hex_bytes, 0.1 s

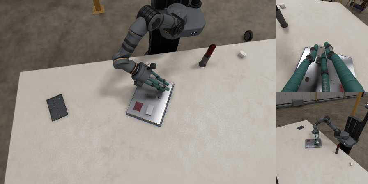R 137 895 415, 80 55 -24, 26 -67 -69, 29. Base. Camera 1002, -2 92 40, 100 2 0

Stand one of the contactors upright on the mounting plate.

7607DA7666D178675DD65800800800
